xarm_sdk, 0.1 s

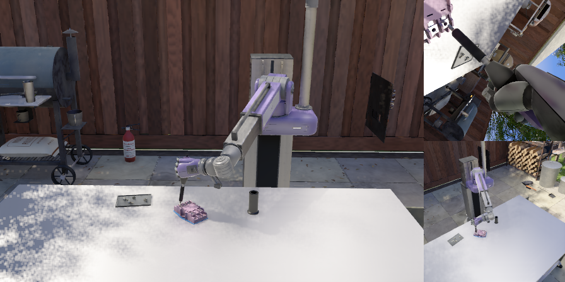R 540 -421 169, -89 -42 -19, 45 -89 -10, 0, tips 37 65 102, 19 32 76, 5 29 74, -9 25 71, -21 27 71. Base. Camera 2117 -220 877, -94 -4 -35, -4 100 0
arm.set_servo_cartesian([539.5, -420.8, 168.6, -153.2, 77.4, 52.9])
arm.set_gripper_position(0)
arm.move_thumb(36.7, 65.4, 101.7)
arm.move_index(18.9, 31.8, 76.4)
arm.move_middle(5.4, 28.8, 73.9)
arm.move_ring(-8.6, 25.2, 70.6)
arm.move_little(-20.6, 27.4, 70.9)
base.move(0.0, 0.0, 0.0)

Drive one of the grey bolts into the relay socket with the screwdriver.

arm.set_servo_cartesian([540.4, -420.9, 167.1, -153.9, 77.1, 52.1])
arm.move_thumb(34.9, 73.4, 96.7)
arm.move_index(18.2, 30.7, 52.4)
arm.move_middle(6.0, 28.7, 68.1)
arm.move_ring(-9.1, 27.3, 52.6)
arm.move_little(-18.3, 27.7, 46.1)
base.move(0.0, 0.1, 0.0)
